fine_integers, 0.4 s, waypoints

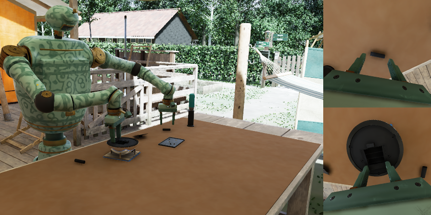R 448 39 84, -4 11 -99, 29 -95 -12, 47. L 388 541 52, 0 0 -100, -74 -68 0, 64. Base. Camera 1446 -935 522, -59 78 -20, 80 60 3
44813,3932,8415,-29941,-4474,330,4741,38802,54072,5212,-28746,12635,0,6400,0,0,0

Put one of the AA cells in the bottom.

44918,3998,7859,-30694,-4579,160,3016,38787,54058,5264,-28799,12665,73,6487,0,16,-1
